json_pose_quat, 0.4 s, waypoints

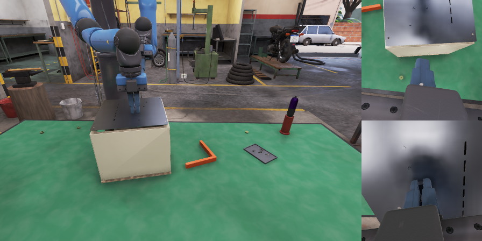R 661 -104 222, -1 0 -100, -35 -94 0, 8. L 481 -6 301, 47 -31 -82, -55 -83 -1, 0. Base. Camera 1262 -284 492, -75 47 -46, 52 85 1
{"right": {"position": [0.661, -0.104, 0.222], "rotation": [0.001, 0.984, -0.178, -0.003], "gripper": 0.008}, "left": {"position": [0.481, -0.006, 0.301], "rotation": [0.082, 0.914, -0.278, 0.285], "gripper": 0.000}, "base": [0.000, 0.000, 0.000]}

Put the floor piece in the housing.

{"right": {"position": [0.662, -0.104, 0.222], "gripper": 0.000}, "left": {"position": [0.480, -0.006, 0.301], "gripper": 0.001}}
